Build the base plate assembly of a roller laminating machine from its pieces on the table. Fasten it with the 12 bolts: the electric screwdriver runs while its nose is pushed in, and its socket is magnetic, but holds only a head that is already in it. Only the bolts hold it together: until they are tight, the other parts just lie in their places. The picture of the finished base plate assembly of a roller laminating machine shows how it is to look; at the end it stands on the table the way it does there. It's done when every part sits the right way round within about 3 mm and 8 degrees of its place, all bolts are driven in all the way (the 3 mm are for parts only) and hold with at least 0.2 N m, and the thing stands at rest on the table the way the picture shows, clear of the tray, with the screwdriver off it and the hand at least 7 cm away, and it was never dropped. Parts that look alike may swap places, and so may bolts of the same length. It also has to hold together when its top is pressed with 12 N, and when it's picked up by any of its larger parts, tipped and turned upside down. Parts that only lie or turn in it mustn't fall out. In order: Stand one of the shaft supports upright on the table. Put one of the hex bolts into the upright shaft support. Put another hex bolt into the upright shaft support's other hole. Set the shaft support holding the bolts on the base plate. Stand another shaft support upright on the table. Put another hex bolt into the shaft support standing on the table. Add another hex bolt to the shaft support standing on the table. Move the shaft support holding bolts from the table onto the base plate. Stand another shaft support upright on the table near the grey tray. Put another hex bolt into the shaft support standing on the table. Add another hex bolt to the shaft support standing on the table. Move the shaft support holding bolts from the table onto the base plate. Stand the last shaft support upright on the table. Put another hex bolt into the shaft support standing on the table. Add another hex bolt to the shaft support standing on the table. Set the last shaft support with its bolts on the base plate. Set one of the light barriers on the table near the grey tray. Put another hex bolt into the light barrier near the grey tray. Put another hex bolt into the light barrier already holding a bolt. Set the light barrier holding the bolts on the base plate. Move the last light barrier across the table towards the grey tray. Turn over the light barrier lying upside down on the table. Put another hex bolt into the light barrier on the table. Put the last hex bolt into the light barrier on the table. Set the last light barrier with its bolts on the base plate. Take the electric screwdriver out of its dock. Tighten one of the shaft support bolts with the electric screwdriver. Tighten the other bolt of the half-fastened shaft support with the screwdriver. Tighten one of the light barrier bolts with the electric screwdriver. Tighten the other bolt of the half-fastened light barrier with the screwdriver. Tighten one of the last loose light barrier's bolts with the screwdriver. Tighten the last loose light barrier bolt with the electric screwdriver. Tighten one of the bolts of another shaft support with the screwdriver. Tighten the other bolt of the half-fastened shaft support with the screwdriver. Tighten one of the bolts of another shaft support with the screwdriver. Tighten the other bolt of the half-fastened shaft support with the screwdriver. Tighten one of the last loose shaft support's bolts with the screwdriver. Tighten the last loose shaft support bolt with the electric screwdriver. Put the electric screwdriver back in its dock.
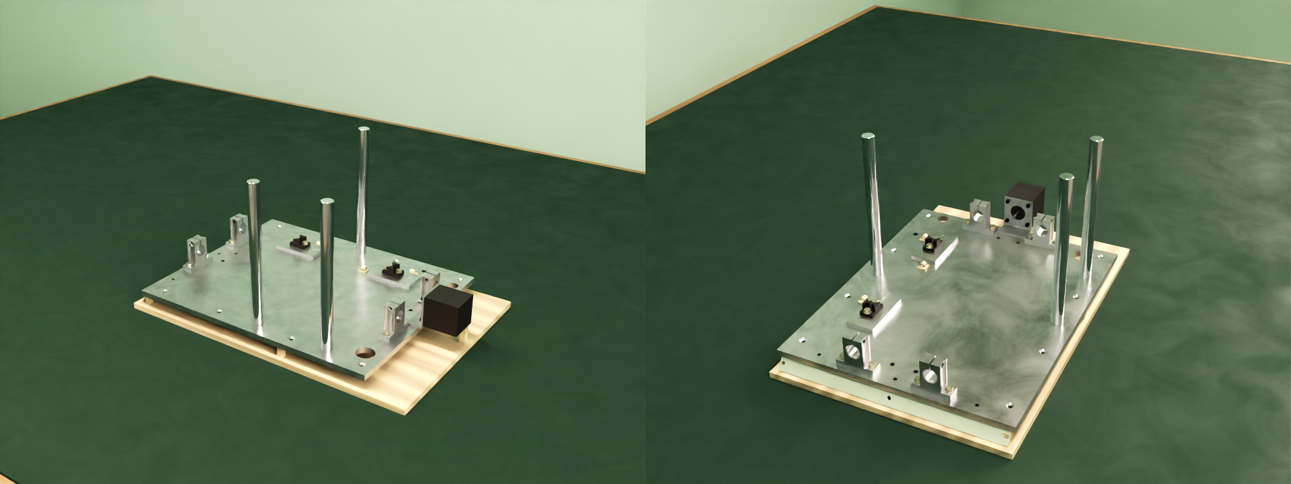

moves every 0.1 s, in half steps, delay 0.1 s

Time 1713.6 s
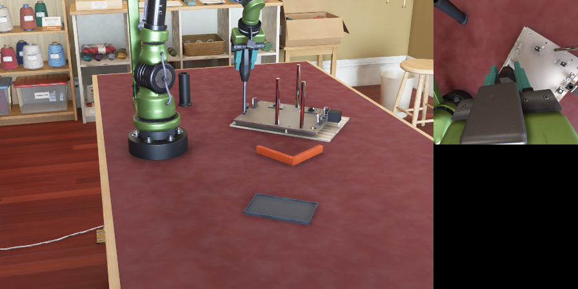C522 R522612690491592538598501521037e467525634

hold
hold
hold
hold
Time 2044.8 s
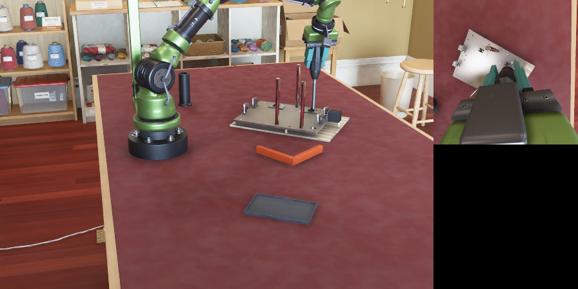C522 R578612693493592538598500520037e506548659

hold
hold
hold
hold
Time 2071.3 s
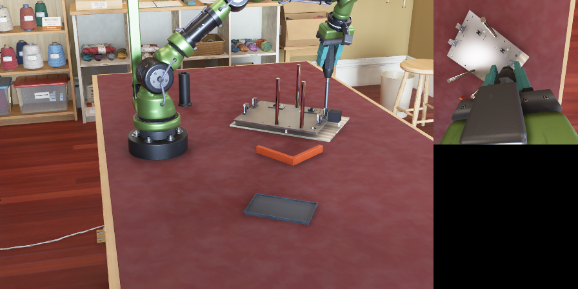C522 R585607679487592537594500533037e515553651

hold
hold
hold
hold
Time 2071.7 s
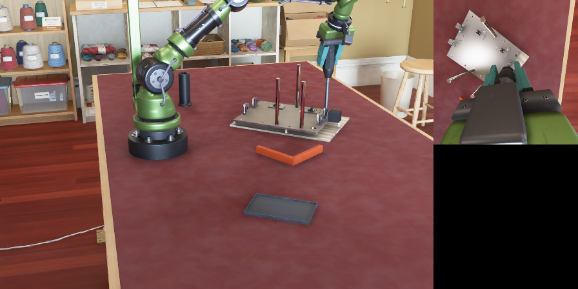C522 R585607679487592537594500533037e515553651

hold
hold
hold
hold
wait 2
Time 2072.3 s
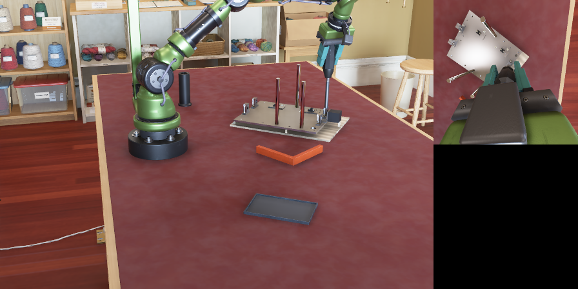C522 R585607679487592537594500533037e515553651

hold
hold
hold
hold
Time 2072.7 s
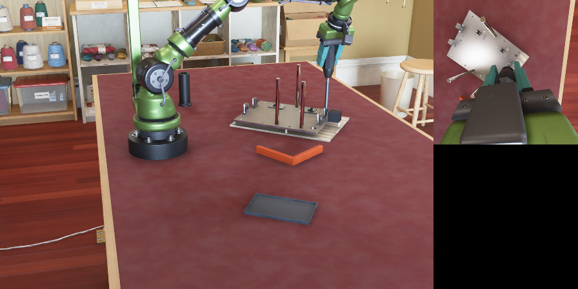C522 R585607679487592537594500533037e515553651

hold
hold
hold
hold
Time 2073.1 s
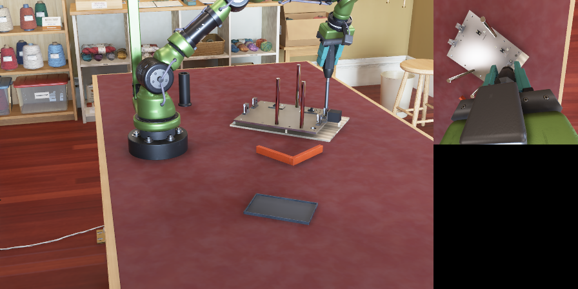C522 R585607679487592537594500533037e515553651

hold
hold
hold
R500498500
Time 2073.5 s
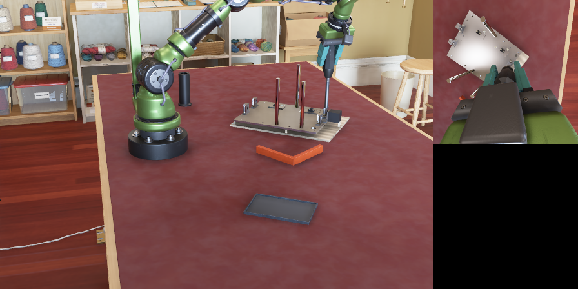C522 R585607679487592537594500533037e515553651

R500494503
R498492499
R492492494
R490496490
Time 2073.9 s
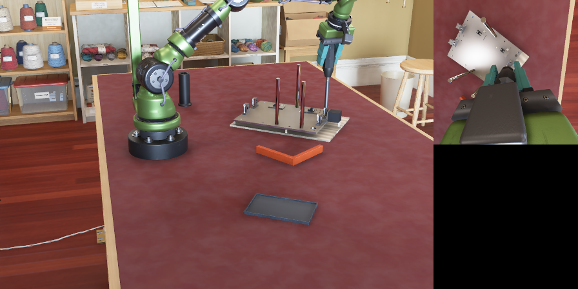C522 R585607678487592537594500533037e514552651

R494502492
R497510495
R498516499
R500518500
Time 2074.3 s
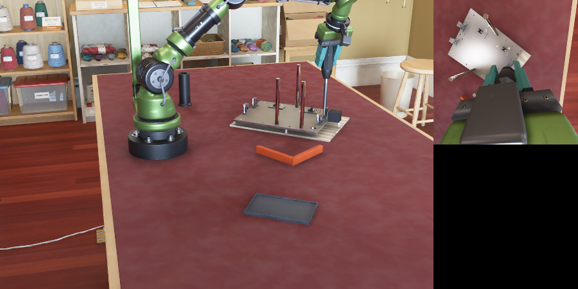C522 R584609677487592537594500533037e513552651

R502516501
R502510501
R502504501
R500502500
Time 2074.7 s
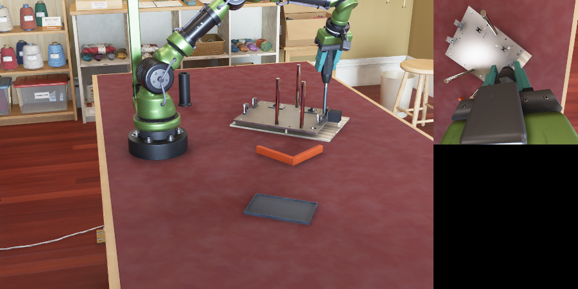C522 R584612678487592537594500533037e514552652

R500502500
hold
R502500501
R500500500
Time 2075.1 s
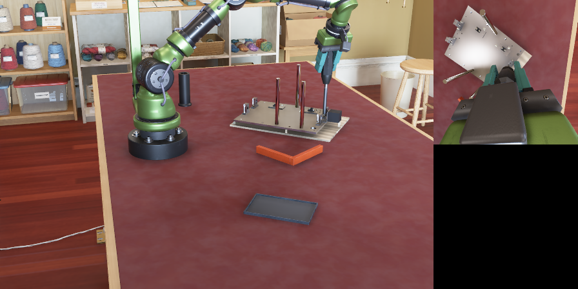C522 R584612678487592537594500533037e514552652

hold
R498500499
hold
hold
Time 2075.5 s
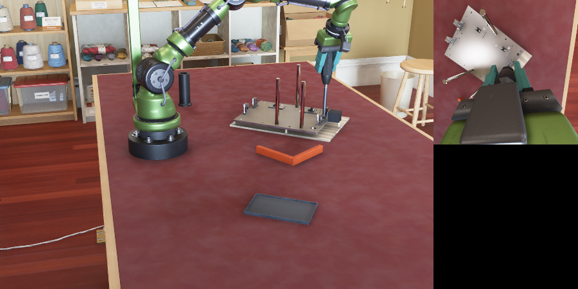C522 R584612678487592537594500533037e514552652

R501498498
R503500497
hold
R503500500
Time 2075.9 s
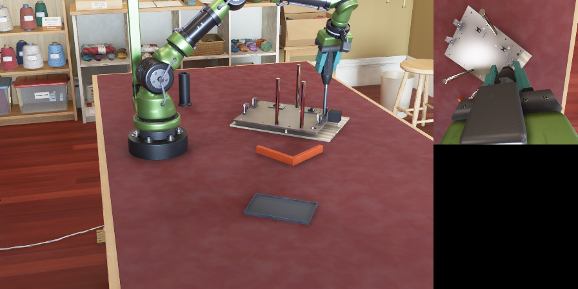C522 R584612678487592537594500533037e514552652

R504500501498500499500
hold
hold
hold
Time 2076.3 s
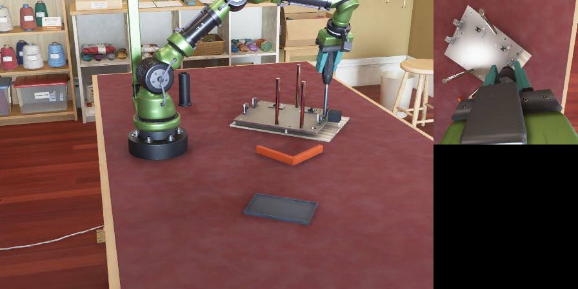C522 R585612678487592537594500533037e514553652

R500502500
hold
R500504500
hold
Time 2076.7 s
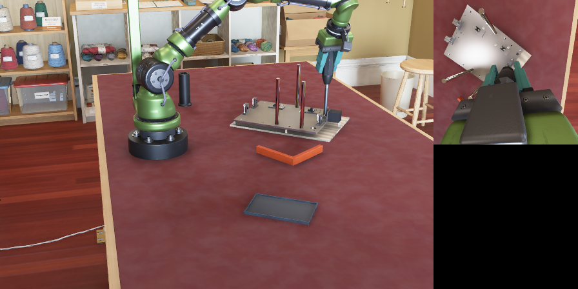C522 R584612677488592537594500533037e514553652

hold
hold
hold
hold
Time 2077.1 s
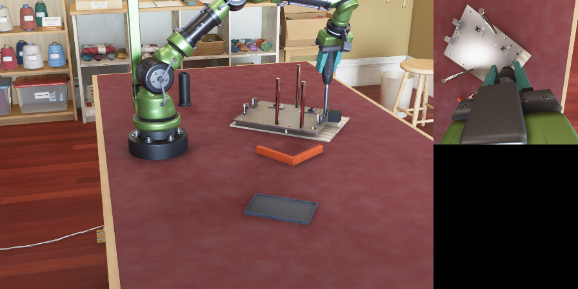C522 R584612677488592537594500533037e514553652

hold
hold
hold
hold
hold
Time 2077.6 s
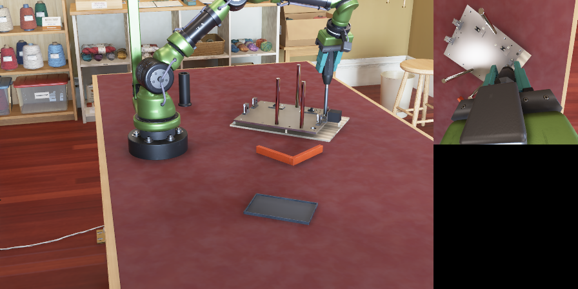C522 R584612677488592537594500533037e514553652

hold
hold
hold
hold
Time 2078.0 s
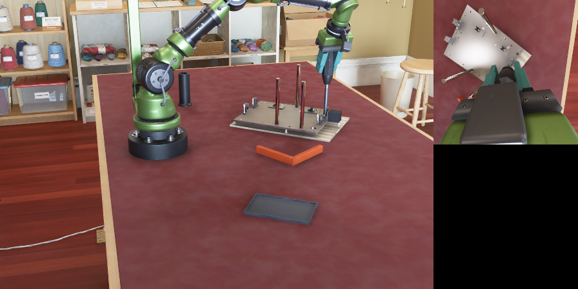C522 R584612677488592537594500533037e514553652

hold
hold
hold
hold
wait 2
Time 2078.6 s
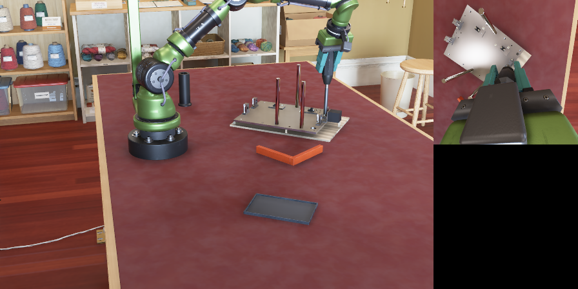C522 R585612677488592537594500533037e514553652

hold
hold
hold
R500502500
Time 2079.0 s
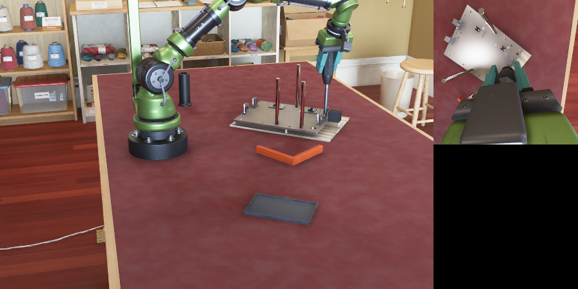C522 R585612677488592537594500533037e514553652

R499498502
R500498500500508500500
R503498500500522500500
R506496499500534500500
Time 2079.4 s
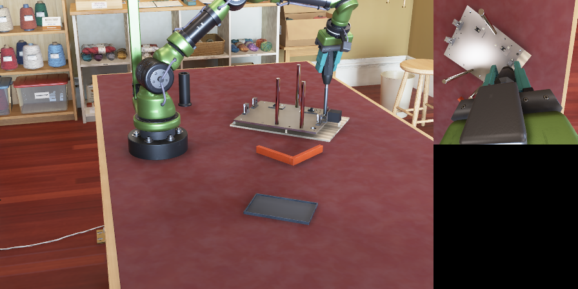C522 R584612678489592537596500529037e513551652

R506496499500538500500
R506496499500538500500
R505496497500536500500
R505498497500528500500
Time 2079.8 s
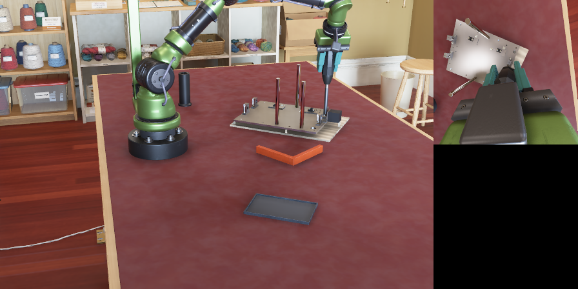C522 R586612677500592539600500501037e508548654

R503500500500514500500
hold
R500500500
hold
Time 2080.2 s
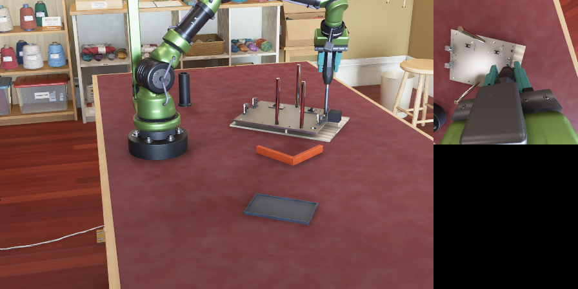C522 R586612677503592539600500492037e507547655

R499500502
hold
R498500499
hold
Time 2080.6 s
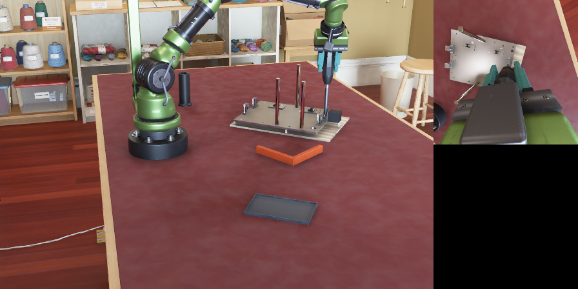C522 R586612677503592539600500492037e507547655

R500500497
hold
R500500500
R500502503
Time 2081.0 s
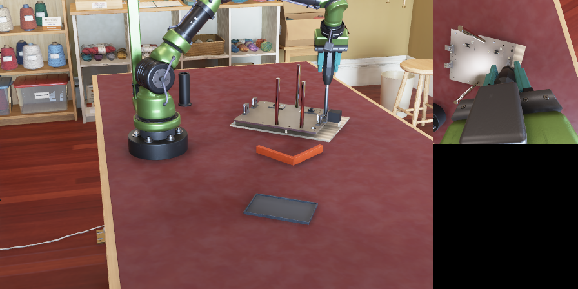C522 R586612677504592539600500492037e507547655

hold
R497502503
R497502503
R497502503
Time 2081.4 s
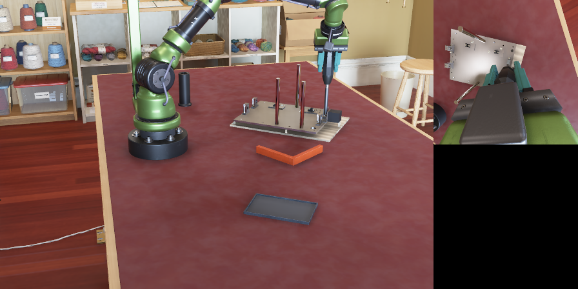C522 R586612677504592538600499492037e507547655

hold
hold
hold
R500502500
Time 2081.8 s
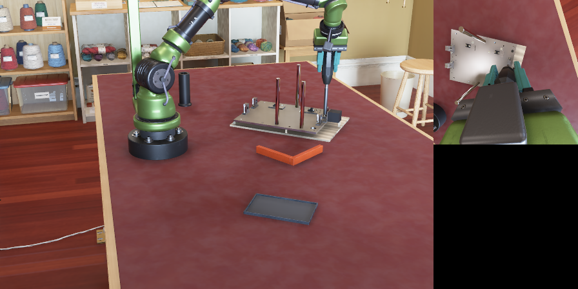C522 R586612678504592538600499492037e507547655

R501504498
hold
hold
hold
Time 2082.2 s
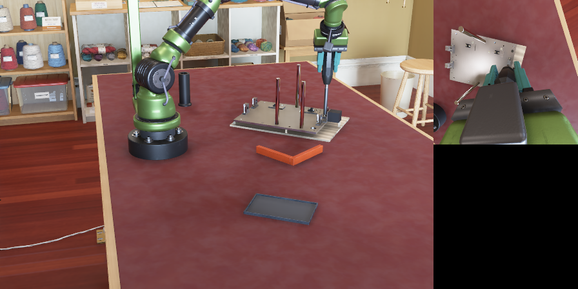C522 R586612678503592539600500492037e507547655

hold
hold
hold
hold
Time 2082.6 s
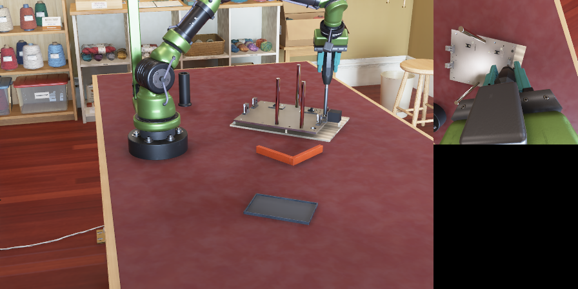C522 R586612678503592539600500492037e507547655

hold
hold
hold
hold
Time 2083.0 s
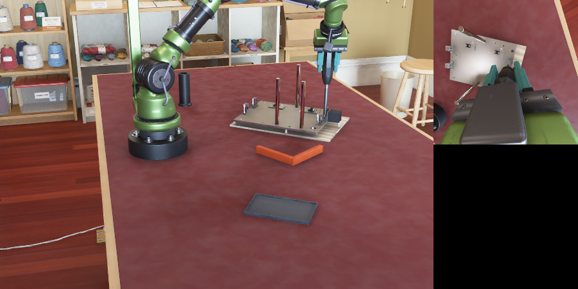C522 R586612678503592539600500492037e507547655

hold
hold
hold
hold
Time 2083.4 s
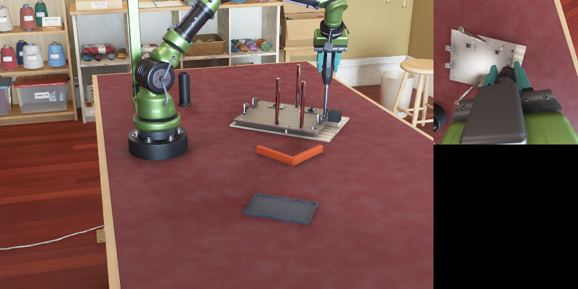C522 R586612678503592539600500492037e507547655

hold
hold
hold
hold
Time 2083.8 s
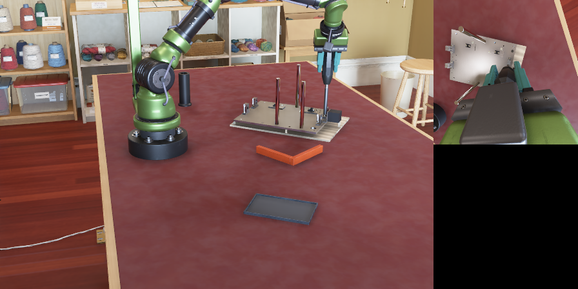C522 R586612678503592539600500492037e507547655

hold
hold
hold
hold
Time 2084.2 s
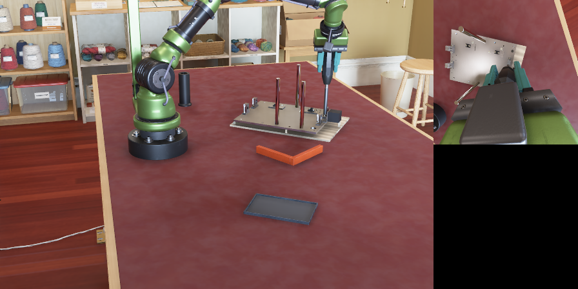C522 R586612678503592539600500492037e507547655

R500500500
R500498500500498500500
R498498499500486500500
R498498499500472500500
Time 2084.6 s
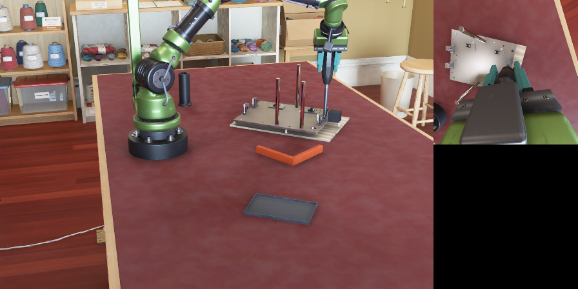C522 R586612678502592539600500496037e508547654

R497498497500464500500
R494498498501462498500
R495498496501464498500
R497498497498466499500
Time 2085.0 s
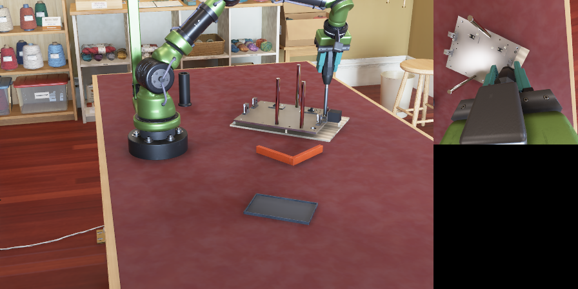C522 R585612677491592538597499523037e512551652

R498498499498476499500
R500500500500490500500
hold
R502500501
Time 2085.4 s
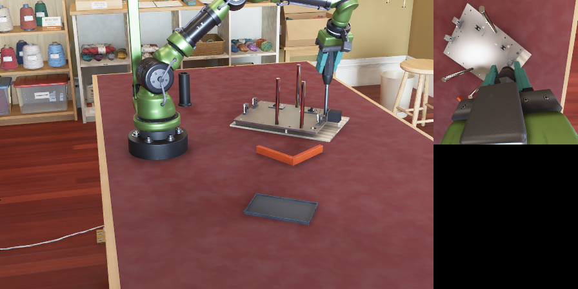C522 R584612677487592537594500534037e514553652

hold
R499500502
R497500500
hold
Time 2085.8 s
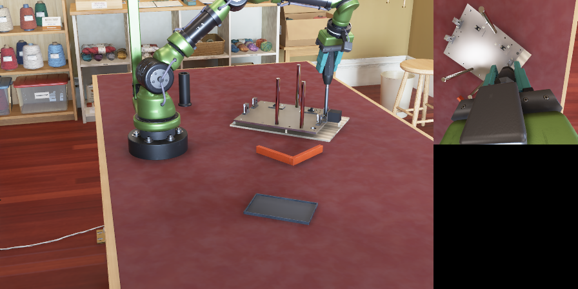C522 R584612677488592537594499533037e514553652

R498500499
R500500497
R500500500
R500502503
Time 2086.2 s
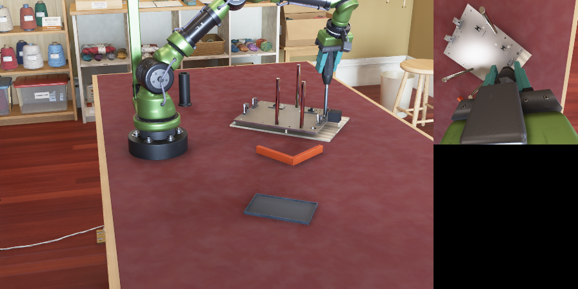C522 R584612677488592537594499533037e514552652

hold
R500502503
R500502503
R499502504
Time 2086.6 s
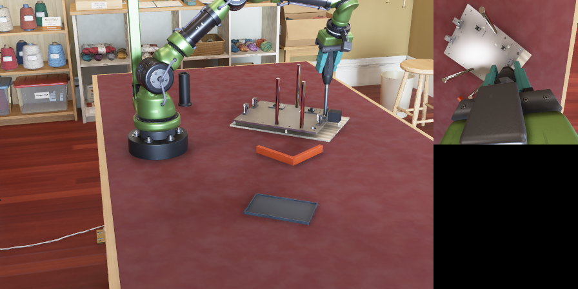C522 R584612677487592536594500533037e514553652

R499500504
hold
hold
hold
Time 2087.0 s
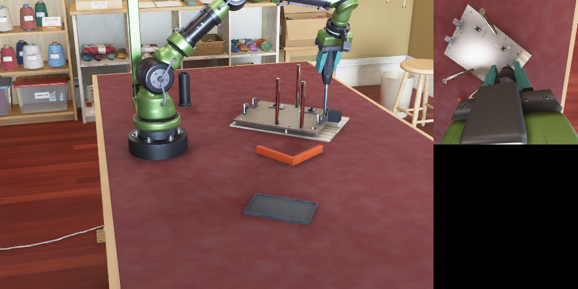C522 R584612678487592536594500533037e514553652

R501502498
hold
hold
hold
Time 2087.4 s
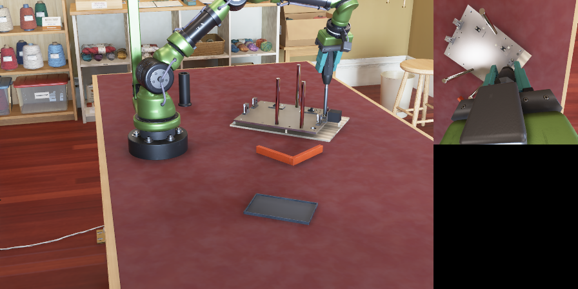C522 R584612677487592537594500533037e514553652

hold
hold
hold
hold
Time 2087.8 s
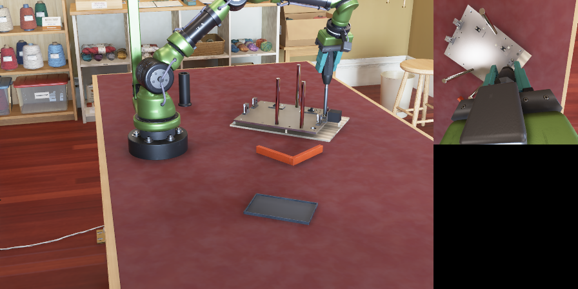C522 R584612677487592537594500533037e514553652

hold
hold
hold
hold
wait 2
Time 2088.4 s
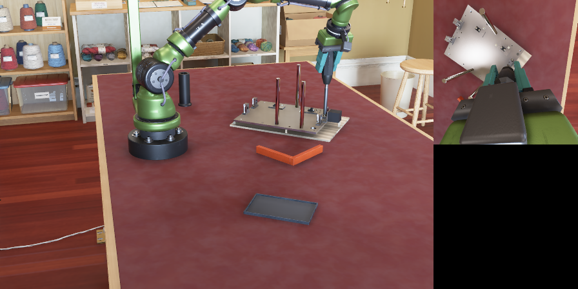C522 R584612677487592537594500533037e514553652

hold
hold
hold
hold
hold
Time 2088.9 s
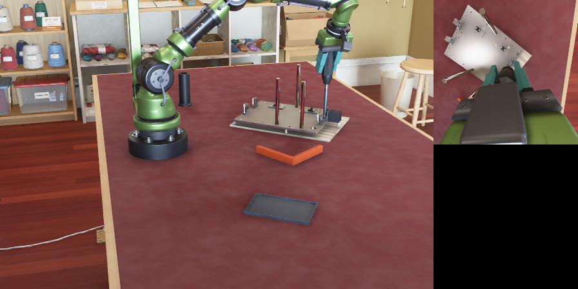C522 R584612677487592537594500533037e514553652

hold
hold
hold
hold
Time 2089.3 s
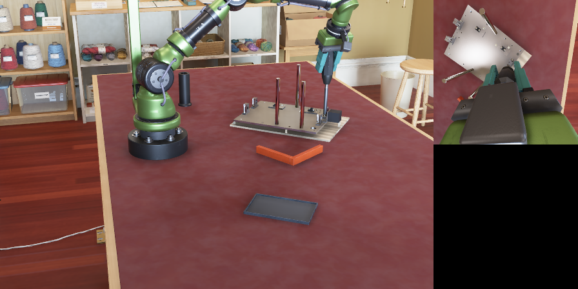C522 R584612677487592537594500533037e514553652

hold
hold
R501496498
R501490498
